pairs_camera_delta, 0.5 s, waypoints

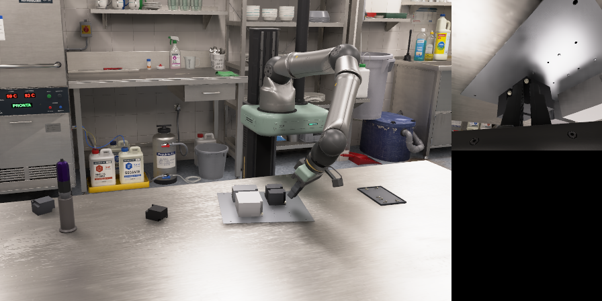R 211 134 1447, -43 71 57, -64 21 -74, 8. Base. Camera 595, 2 -96 -29

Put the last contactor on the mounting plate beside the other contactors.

position x=-50 y=-49 z=+4 rotation rx=-3.8 ry=+2.5 rz=-3.8 grip=+1
